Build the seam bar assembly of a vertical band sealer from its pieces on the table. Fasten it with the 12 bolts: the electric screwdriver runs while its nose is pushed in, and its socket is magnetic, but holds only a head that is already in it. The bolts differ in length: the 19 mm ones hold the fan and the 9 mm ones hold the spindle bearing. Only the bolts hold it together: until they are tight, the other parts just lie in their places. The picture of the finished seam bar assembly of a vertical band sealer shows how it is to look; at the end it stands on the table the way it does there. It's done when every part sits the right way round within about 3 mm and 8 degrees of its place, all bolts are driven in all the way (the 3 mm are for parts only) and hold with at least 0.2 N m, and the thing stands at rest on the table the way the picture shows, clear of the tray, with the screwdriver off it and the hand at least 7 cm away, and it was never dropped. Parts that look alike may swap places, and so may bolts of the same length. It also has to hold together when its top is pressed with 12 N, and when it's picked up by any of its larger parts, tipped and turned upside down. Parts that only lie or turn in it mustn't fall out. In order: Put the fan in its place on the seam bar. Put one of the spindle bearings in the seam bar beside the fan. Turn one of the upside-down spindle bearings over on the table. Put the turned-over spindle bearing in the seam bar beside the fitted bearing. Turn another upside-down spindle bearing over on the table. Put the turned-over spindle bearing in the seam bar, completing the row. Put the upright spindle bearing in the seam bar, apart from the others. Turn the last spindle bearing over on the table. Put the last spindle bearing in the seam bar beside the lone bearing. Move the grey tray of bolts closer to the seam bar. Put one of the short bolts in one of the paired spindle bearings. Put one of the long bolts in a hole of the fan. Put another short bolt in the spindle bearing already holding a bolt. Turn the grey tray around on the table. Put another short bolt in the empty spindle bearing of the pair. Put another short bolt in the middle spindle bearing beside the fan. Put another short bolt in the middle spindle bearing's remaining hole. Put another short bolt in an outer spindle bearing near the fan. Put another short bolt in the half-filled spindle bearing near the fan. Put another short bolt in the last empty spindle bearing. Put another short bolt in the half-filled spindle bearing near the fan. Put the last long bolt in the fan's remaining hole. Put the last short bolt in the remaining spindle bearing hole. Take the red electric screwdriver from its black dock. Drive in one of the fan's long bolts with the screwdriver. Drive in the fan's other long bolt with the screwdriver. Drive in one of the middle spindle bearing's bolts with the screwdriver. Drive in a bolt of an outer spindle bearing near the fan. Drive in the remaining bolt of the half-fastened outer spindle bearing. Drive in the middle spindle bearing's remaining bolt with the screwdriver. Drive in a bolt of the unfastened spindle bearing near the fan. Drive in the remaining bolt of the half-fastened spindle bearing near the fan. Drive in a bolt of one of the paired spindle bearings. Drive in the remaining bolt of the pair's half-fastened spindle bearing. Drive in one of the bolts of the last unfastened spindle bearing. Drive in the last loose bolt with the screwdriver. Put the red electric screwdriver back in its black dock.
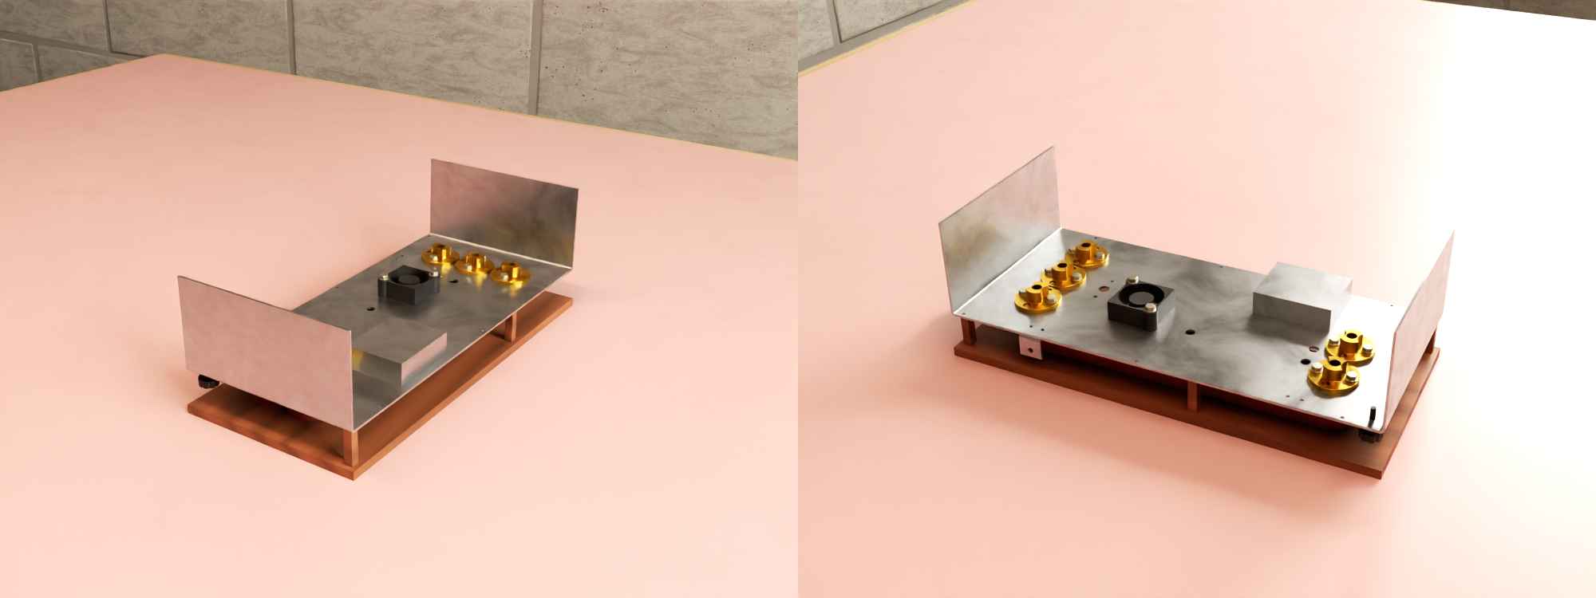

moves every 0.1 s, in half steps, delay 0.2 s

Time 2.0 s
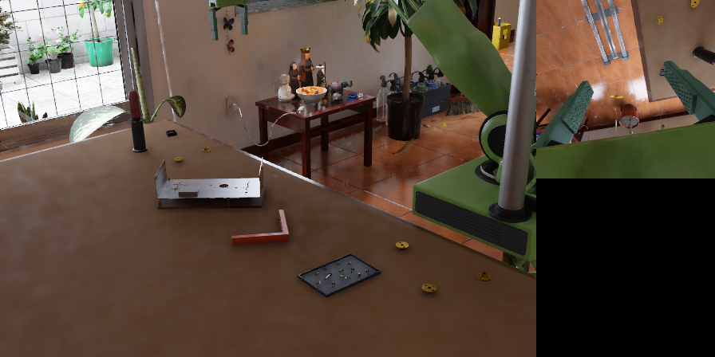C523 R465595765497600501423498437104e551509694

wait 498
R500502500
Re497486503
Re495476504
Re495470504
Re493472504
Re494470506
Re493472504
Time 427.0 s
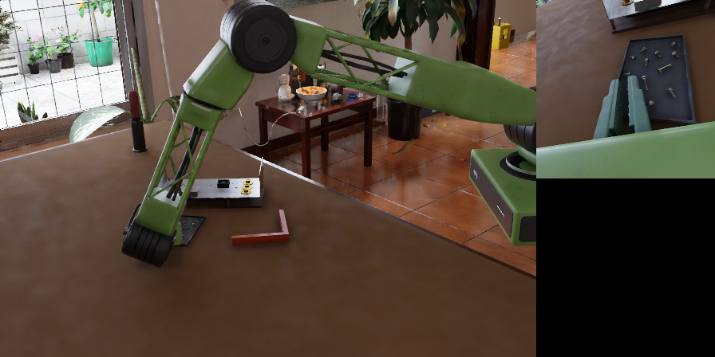C523 R428679593492541591600498509010e493557551

R501506502
hold
hold
R498504501500500500495
R498504501500500500495
R500502500500500500494
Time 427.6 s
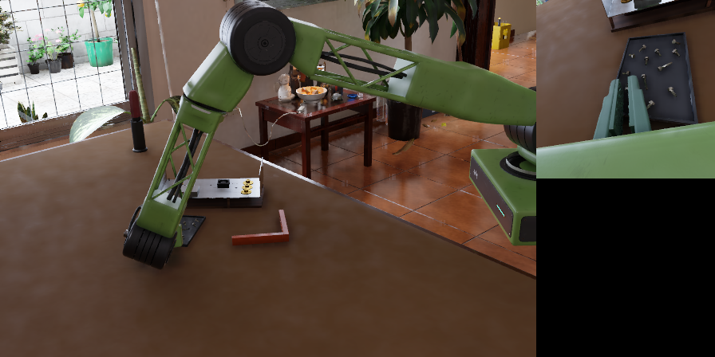C523 R428680593492541591600498509010e493558552

hold
hold
hold
hold
hold
R500502500
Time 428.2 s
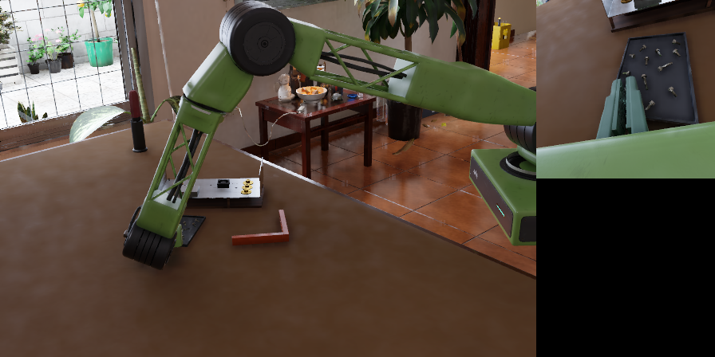C523 R428680593492541591600498509005e493558552

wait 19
R500500500
R500498500
R501492502
R501484504497500499500
R503472508493500498500
R500460513489502499500
R499448522480504498500
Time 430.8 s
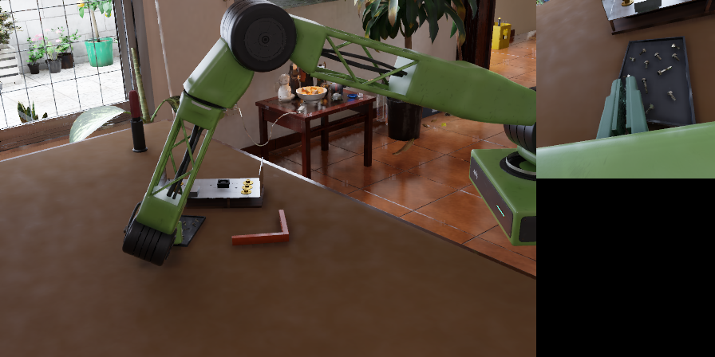C523 R428677594492543590600498509005e494554553

R498442532473504496500
R500434542468504498500
R498436545463504498500
R498440549463504496500
R499446553461504496500
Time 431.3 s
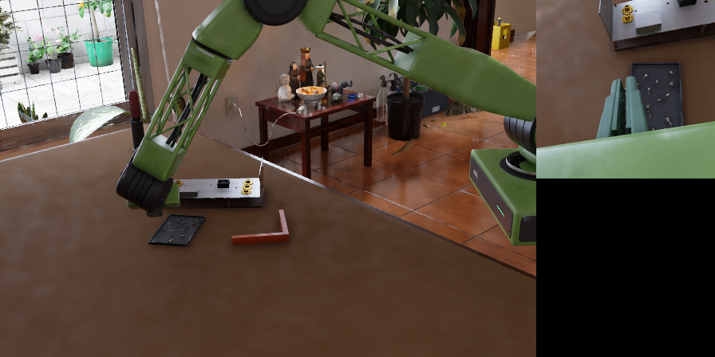C523 R428661603496563577600498507005e502533566

R500458555461506498500
R499464558461506498500
R499478559461504498500
R500488561461504498500
R502498561462504500500
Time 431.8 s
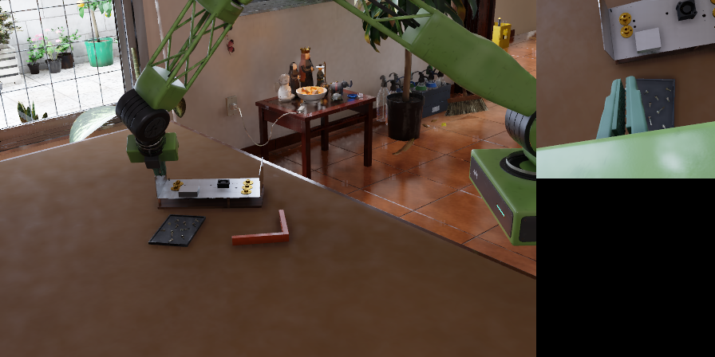C523 R427650618500586551600498503005e510516588

R500510561462504500500
R503522558462504500500
R502534556462504500500
R504548554462504500500
R503554552464504500500
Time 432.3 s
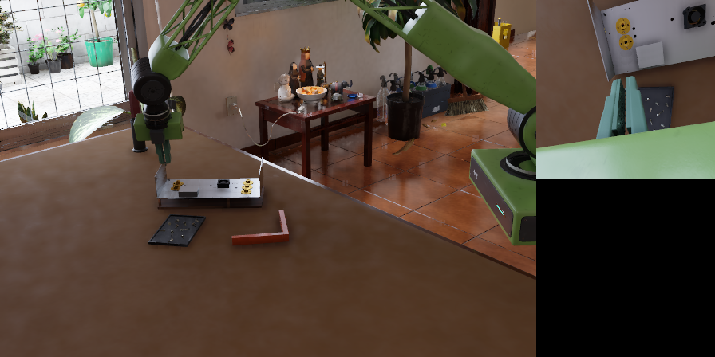C523 R428653634502598519600498500005e513515610

R502560544466504499500
R502560535471504501500
R501550527479504501500
R501538516485502501500
R502524506
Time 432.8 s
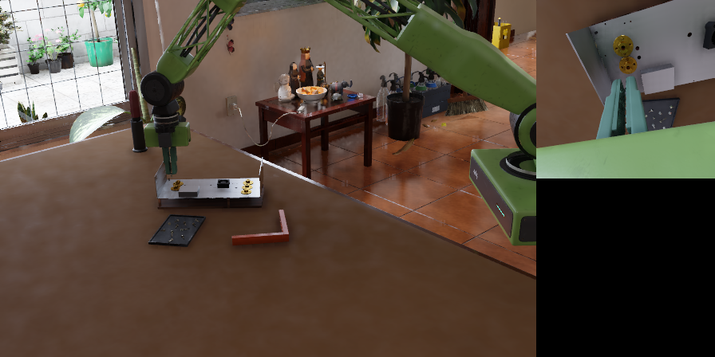C523 R428668646501600491600498496005e509525628

R501512502
R500502500
hold
hold
R500500500
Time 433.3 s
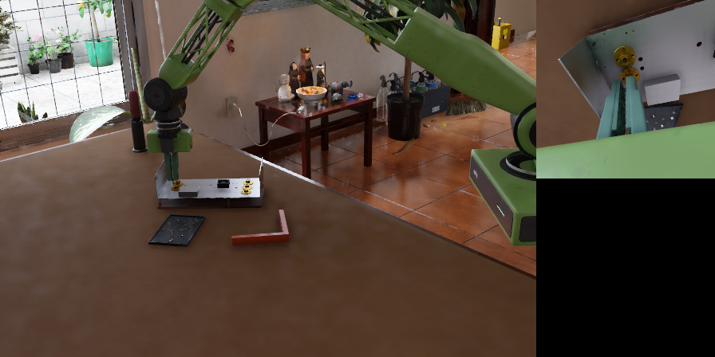C523 R429671647501599488600499496005e508528630

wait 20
R498502501
R498506501
R496510501
R496512501
R496512501
R498510501
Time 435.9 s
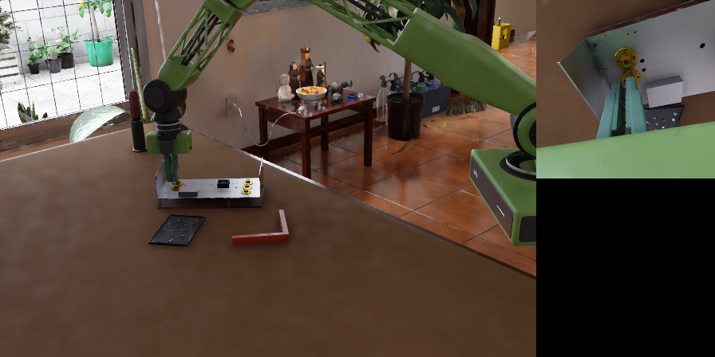C523 R428673647501599488600498496005e507529631

R498508501
R500506500
R500504500
R500502500
R500504500
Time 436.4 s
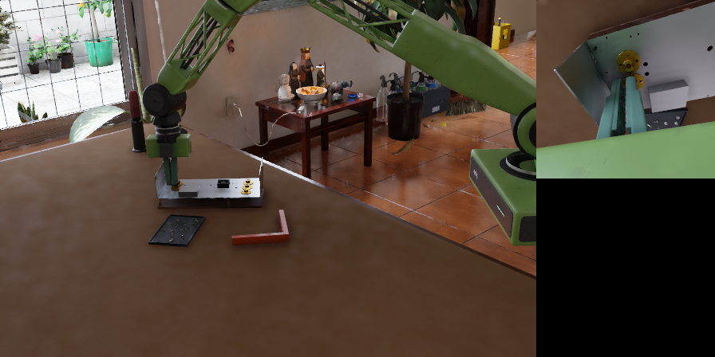C523 R428675647501599488600499496005e506531631

R500504500
hold
hold
hold
hold
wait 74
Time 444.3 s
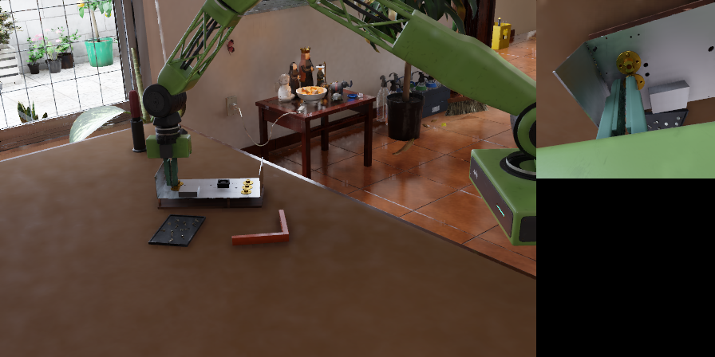C523 R428675647501599488600498496005e506531631

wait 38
R500500500500500500514
R500500500500500500504
hold
hold
R500498500
R499492503
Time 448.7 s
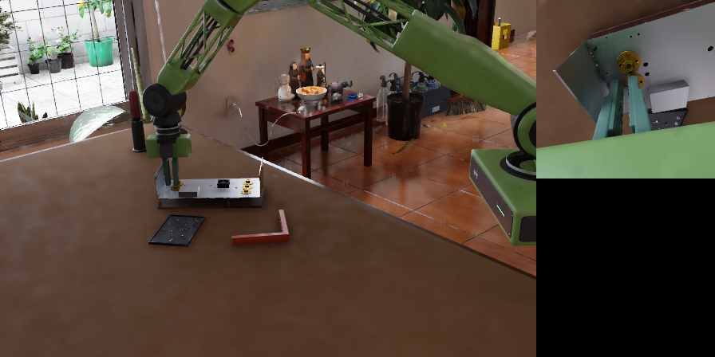C523 R428675647501599488600498496010e506531631

R499484503
R499472498
R502462495502502499500
R503456490508506499500
R506454485513510500500
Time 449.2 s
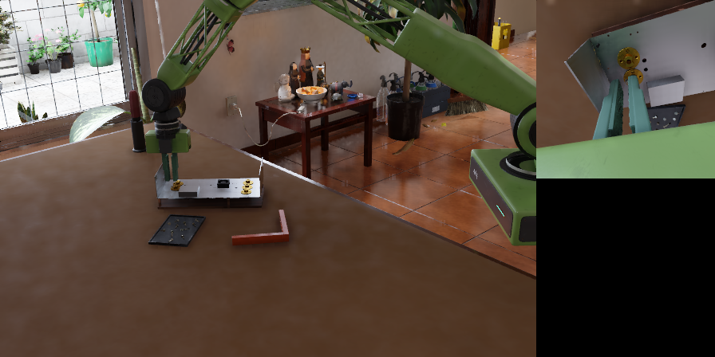C523 R428669647501599489600498496010e508527630

R507458477518514498500
R507464472522518497500
R509472465526522495500
R512478462527522493500
R512482460529522492500
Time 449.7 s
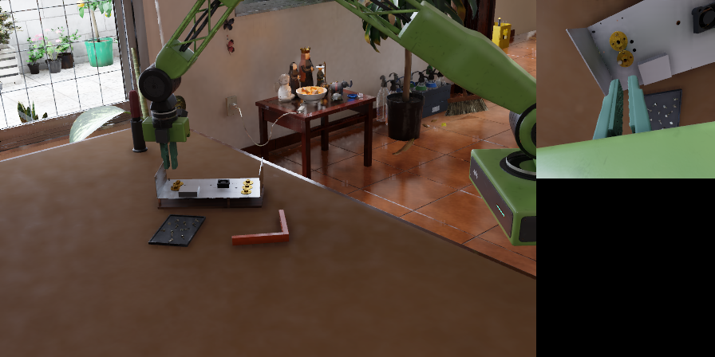C523 R430659641503600506598498481010e511519619

R512486460529524492524
R513492458528524490500
R513496458528524488500
R515500457530524488500
R515502457527524487500
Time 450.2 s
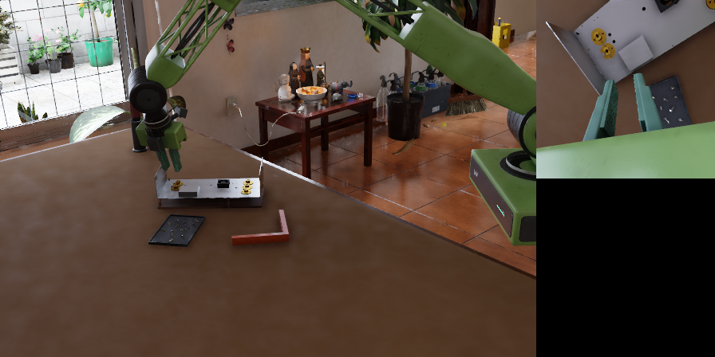C523 R433656629515595529592498460035e508520603

R512506456526524485500
R511510458526524483500
R513514458524522483500
R514516459523522481500
R514520461523524481500
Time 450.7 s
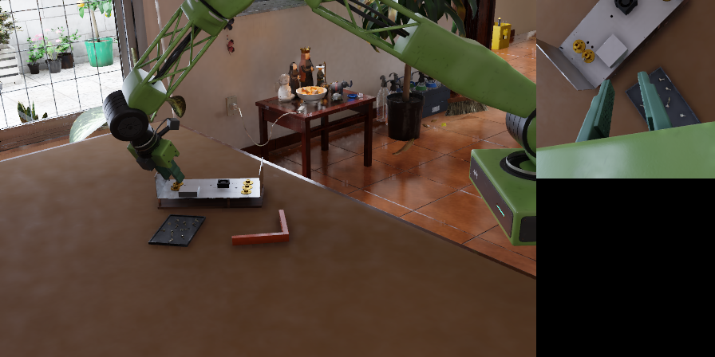C523 R436658617535582545581498441034e501531589

R514524459523524480500
R514524461520524478500
R512526462520524478500
R512532462519524476500
R512534462518522477500
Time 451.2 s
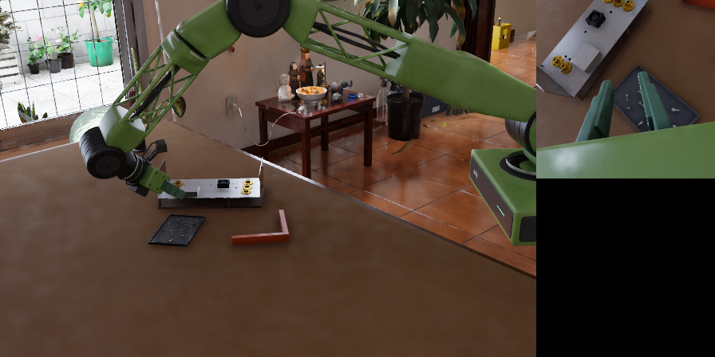C523 R439663607559564549565498424034e491551581

R510536467516522478500
R509534470514520478500
R505534477511516482500
R505528484506512487500
R505518490504508492500
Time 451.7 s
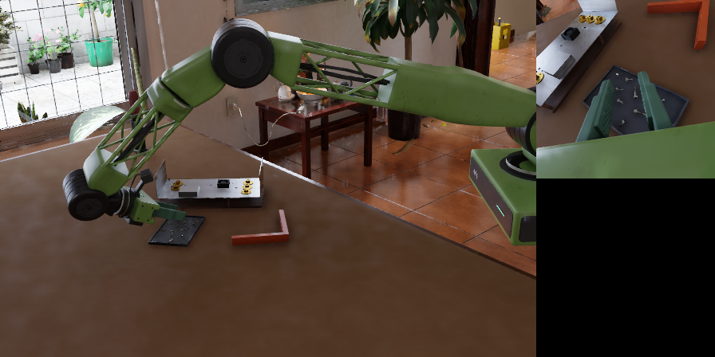C523 R441673598578545544550498414034e483575577

R502510495502504495500
R501504497
hold
hold
hold
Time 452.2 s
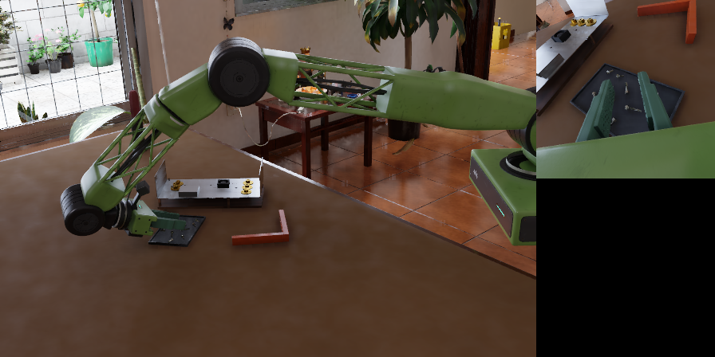C523 R441675597581541542547498412034e481580577

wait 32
R500500500500500500476
R501502502499500503500
R503504503
R504506505497500503500
R502510506497500503500
R503508508498500505500
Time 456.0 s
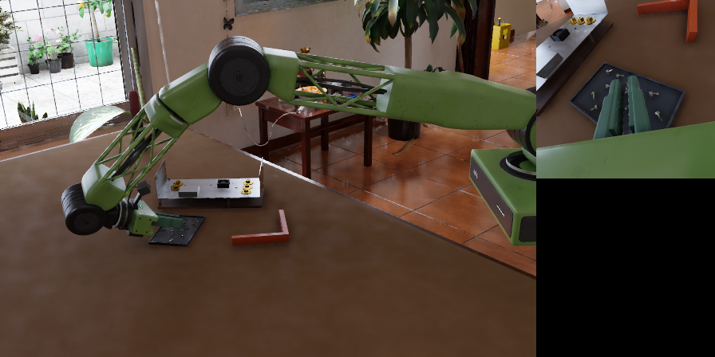C523 R442676597580542542547498412010e482579578

R504508505
R503508503499500503500
R501512502499500503500
R501510502
R501508502
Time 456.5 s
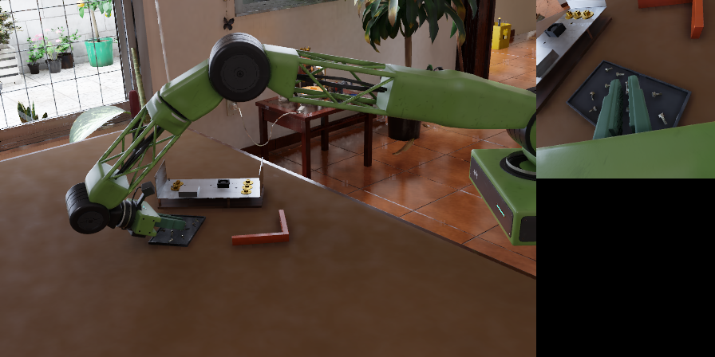C523 R442678598579545541547498412010e482578579

R502508499
hold
R502502499
hold
hold
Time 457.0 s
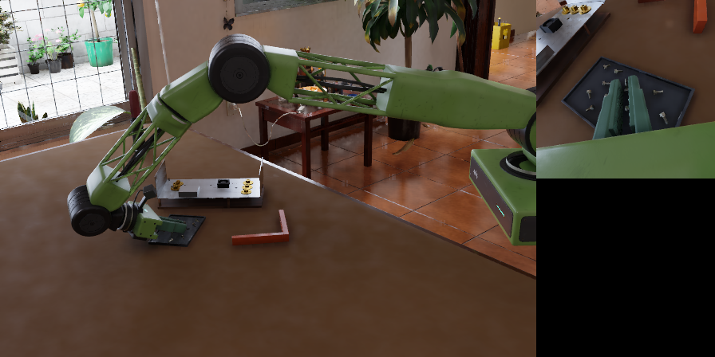C523 R443680598579546541547498412010e482579579

R501504502
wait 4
R500504500500500500495
R500504500500500500495
R500500500
R501502502
hold
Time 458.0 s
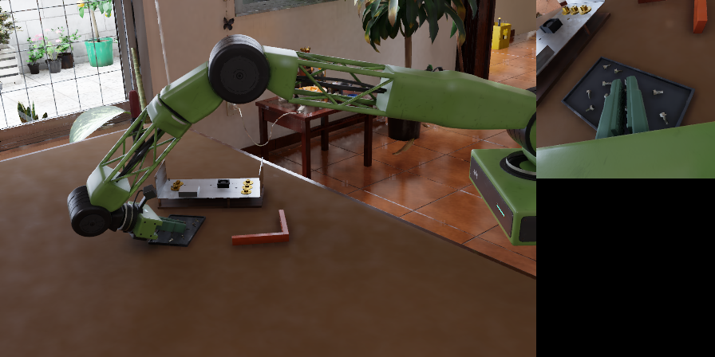C523 R443680599579545541547498412006e482579579

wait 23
R502498499
R502494499
R500488500
R501478502
R501468502499502503500
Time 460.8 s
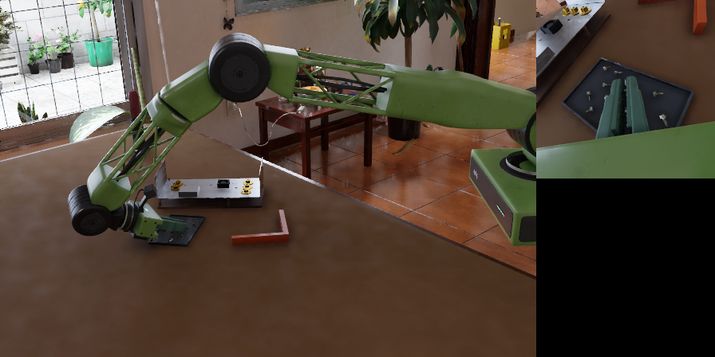C523 R443679599579546541547498412006e482578579

R502464506498506505500
R503468509496510508500
R505474515493516511500
R508478518493520515500
R510488522492524520500
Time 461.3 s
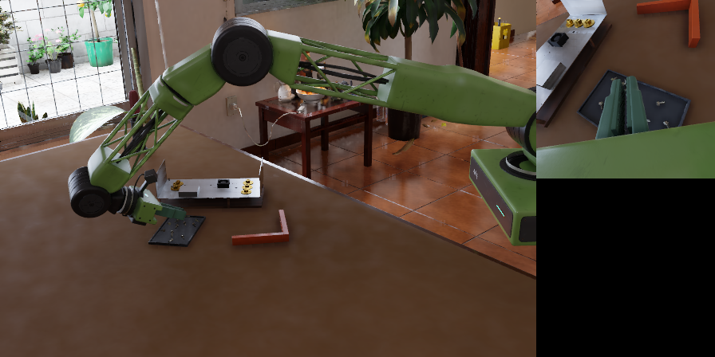C523 R444671601579551534541498409006e484568583

R512492523493526522500
R513494525493526523500
R512496528493528523500
R511496526496528525500
R511496526496528525500
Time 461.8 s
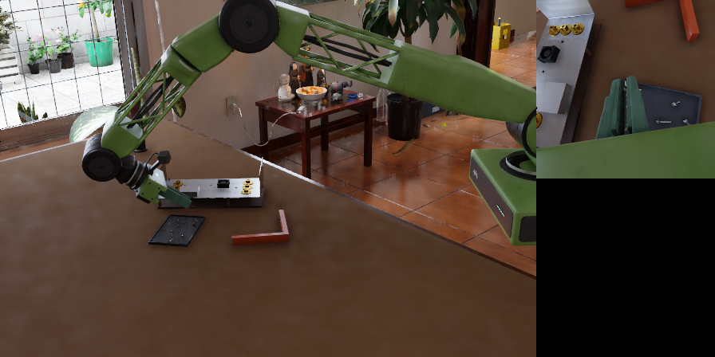C523 R447668607573567513519498402006e489553596

R512494523498526524500
R512498528498526526500
R511498526500526525500
R512496528500528525500
R512498528502528525500
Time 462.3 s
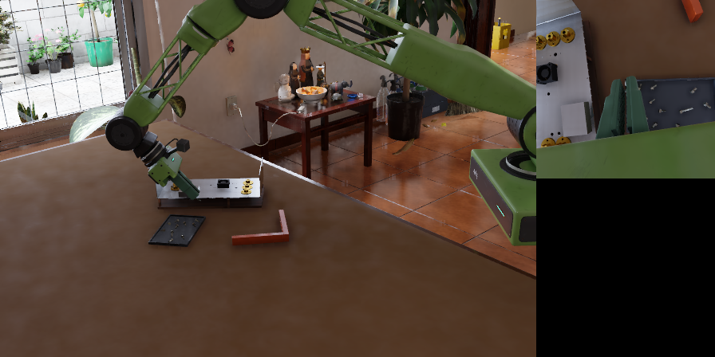C523 R451667615557582496495499400006e497538608

R512496528504528524500
R511496526504526524500
R512496528507526525500
R513494527508526525500
R513496525508526523500
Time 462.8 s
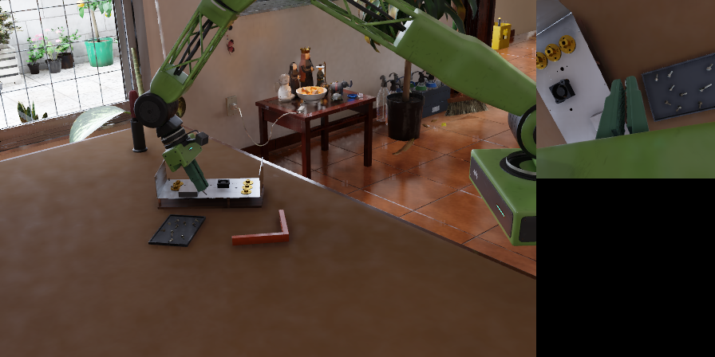C523 R455666622535593488470499405006e507524616

R511496526508528523500
R512496528510528522500
R511496526512526521500
R511498526513526521500
R511496526515526520500
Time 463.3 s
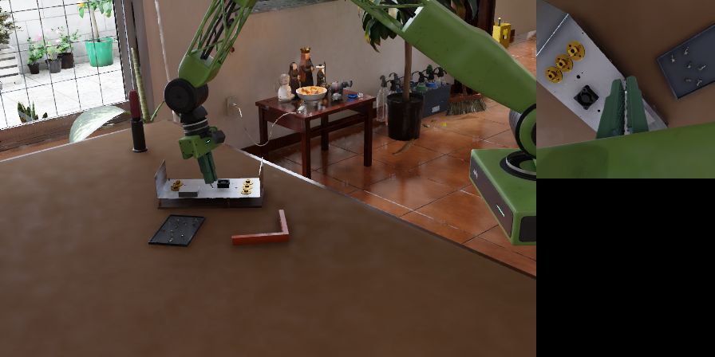C523 R458665629512599490448498415006e516513620

R513496527515526520500
R512498528517526519500
R513498527517528518500
R510496524518526515500
R510496524518524515500
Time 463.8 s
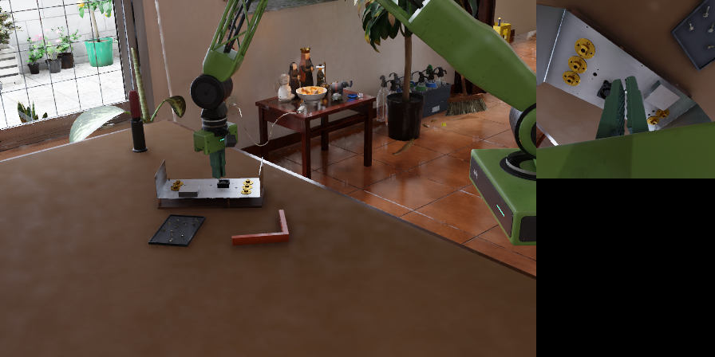C523 R462665635496600503430499428006e522506621

R506500519515520514500
R508500518514518510500
R508500516513518508500
R508502516513518508500
R508504516513516506500
